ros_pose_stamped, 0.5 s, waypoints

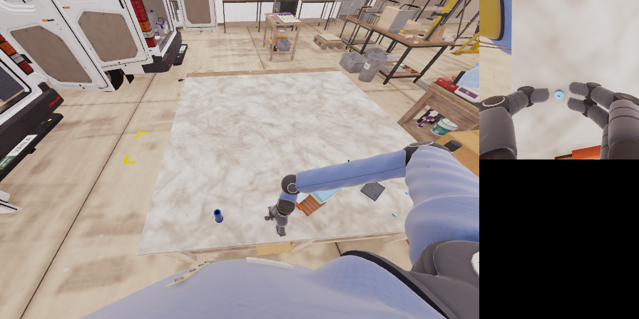R 399 -232 16, 0 0 -100, 99 14 0, 30, tips 0 -27 159, 15 25 160, -15 25 160. Base. Head -4 51. Camera 131 -12 952, 62 -4 -78, -7 -100 0
pose: {position: {x: 0.3990, y: -0.2322, z: 0.0156}, orientation: {x: 0.656, y: 0.755, z: 0.001, w: 0.000}}
gripper: {position: 0.0300}
thumb: {thumb_x: 0.0000, thumb_y: -0.0273, thumb_z: 0.1587}
index: {index_x: 0.0152, index_y: 0.0252, index_z: 0.1605}
middle: {middle_x: -0.0152, middle_y: 0.0252, middle_z: 0.1603}
base: {forward: 0.0000, left: 0.0000, turn_left: 0.000}
head: {pan: -0.066, tilt: 0.896}

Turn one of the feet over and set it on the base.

pose: {position: {x: 0.3977, y: -0.2317, z: -0.0020}, orientation: {x: 0.656, y: 0.755, z: 0.001, w: 0.000}}
gripper: {position: 0.0303}
thumb: {thumb_x: 0.0000, thumb_y: -0.0271, thumb_z: 0.1586}
index: {index_x: 0.0152, index_y: 0.0250, index_z: 0.1600}
middle: {middle_x: -0.0152, middle_y: 0.0251, middle_z: 0.1599}
